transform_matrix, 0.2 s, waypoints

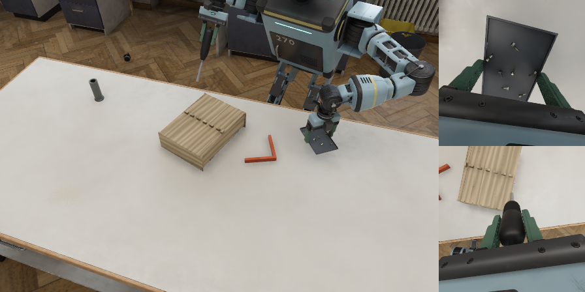R 458 -249 344, 50 0 -87, 34 -92 20, 36. L 466 296 92, 0 0 -100, -77 64 0, 96. Base. Camera 1453 501 1107, -54 -38 -75, -56 83 -2
right matrix: 0.798 0.340 0.498 0.458 0.394 -0.919 -0.004 -0.249 0.457 0.199 -0.867 0.344; gripper: 0.036
left matrix: -0.637 -0.771 -0.005 0.466 -0.771 0.637 0.001 0.296 0.002 0.004 -1.000 0.092; gripper: 0.096
base: 0.000 0.000 0.000

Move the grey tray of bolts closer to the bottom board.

right matrix: 0.796 0.339 0.501 0.457 0.394 -0.919 -0.003 -0.249 0.459 0.200 -0.865 0.345; gripper: 0.000
left matrix: -0.637 -0.771 -0.004 0.472 -0.771 0.637 0.001 0.298 0.002 0.003 -1.000 0.063; gripper: 0.080
